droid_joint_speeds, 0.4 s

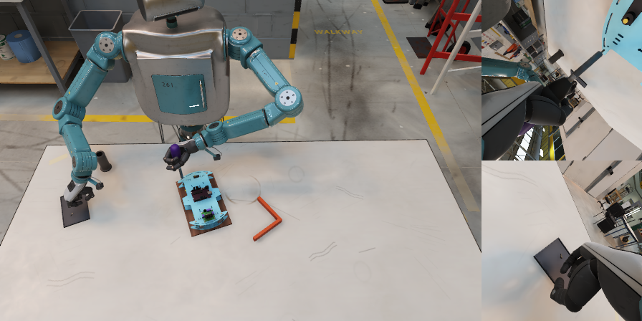R joints 42 41 -43 91 24 -100 86, 496 -363 33, -20 8 -98, 48 -86 -17, 4, tips 18 33 106, 18 61 107, 7 44 74. L joints 81 39 -110 118 -44 -20 21, 465 -26 184, 86 -48 -16, 50 85 15, 0, tips 36 -63 103, 20 -35 71, 5 -34 70. Torso joints 294. Base. Camera 1229 234 1148, -64 0 -77, 1 100 -1

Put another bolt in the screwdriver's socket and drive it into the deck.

[0.01, -0.08, 0.13, -0.16, -0.12, -0.32, 0.45, 0.96, 0.000, 0.000, 0.000, 0.000, 0.000, 0.000, 0.000, 0.000, 0.000, 0.00, 0.00, 0.00, 0.00, 0.00, 0.00, 0.00, 1.00, 0.000, 0.000, 0.000, 0.000, 0.000, 0.000, 0.000, 0.000, 0.000, 0.000, 0.000, 0.000, 0.000]
